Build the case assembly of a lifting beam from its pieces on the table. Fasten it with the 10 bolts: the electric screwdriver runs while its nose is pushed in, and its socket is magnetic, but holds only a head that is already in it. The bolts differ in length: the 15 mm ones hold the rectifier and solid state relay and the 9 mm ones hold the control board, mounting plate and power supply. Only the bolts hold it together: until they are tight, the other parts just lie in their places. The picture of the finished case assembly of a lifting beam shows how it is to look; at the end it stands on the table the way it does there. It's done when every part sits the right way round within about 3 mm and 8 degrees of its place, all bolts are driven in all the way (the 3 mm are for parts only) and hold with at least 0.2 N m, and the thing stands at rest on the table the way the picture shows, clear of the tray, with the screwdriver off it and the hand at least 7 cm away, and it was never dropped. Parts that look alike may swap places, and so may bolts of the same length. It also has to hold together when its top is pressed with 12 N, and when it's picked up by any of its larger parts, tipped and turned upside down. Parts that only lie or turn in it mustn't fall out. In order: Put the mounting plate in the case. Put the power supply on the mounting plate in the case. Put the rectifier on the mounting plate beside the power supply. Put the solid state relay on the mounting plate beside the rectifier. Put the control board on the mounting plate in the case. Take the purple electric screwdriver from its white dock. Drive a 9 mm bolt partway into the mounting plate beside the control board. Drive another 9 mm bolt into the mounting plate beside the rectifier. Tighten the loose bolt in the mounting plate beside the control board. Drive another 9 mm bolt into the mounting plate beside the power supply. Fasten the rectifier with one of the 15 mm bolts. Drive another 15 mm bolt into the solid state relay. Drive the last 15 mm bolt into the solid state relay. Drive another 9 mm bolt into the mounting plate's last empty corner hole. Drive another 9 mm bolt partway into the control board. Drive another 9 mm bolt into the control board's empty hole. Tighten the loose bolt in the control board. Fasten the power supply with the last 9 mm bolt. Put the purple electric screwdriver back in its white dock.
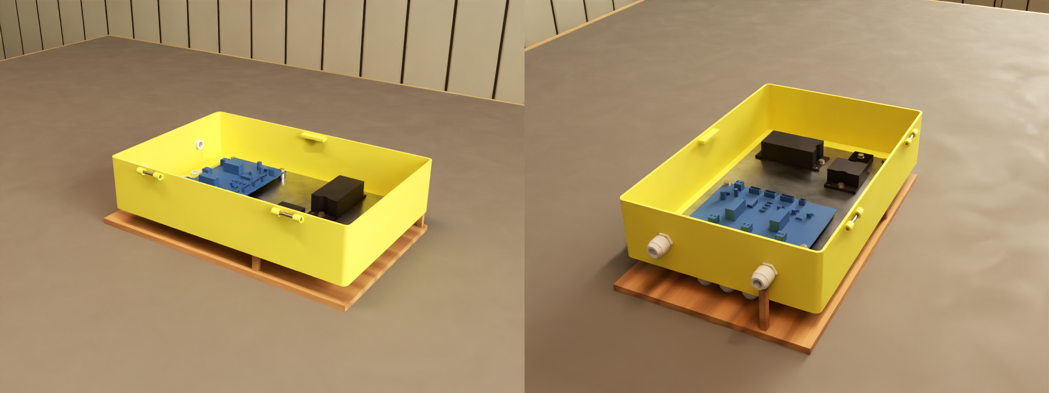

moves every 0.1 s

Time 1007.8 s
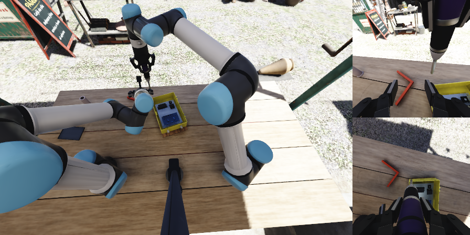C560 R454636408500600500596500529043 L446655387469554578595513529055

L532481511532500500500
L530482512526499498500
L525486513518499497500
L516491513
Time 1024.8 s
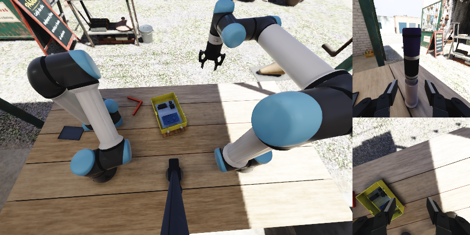C560 R547633410500600500597500474062 L342680393413526543545500590055

hold
hold
hold
hold
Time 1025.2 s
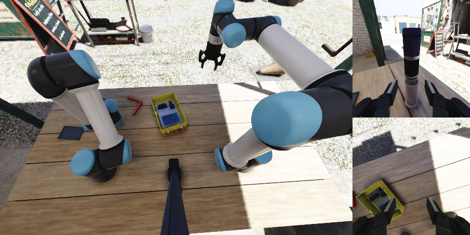C560 R547633410500600500597500474062 L342680393413526543544500590056

hold
hold
hold
hold
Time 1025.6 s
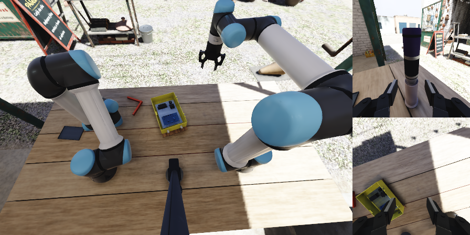C560 R547633410500600500597500474062 L342680393413526543544500590056

done
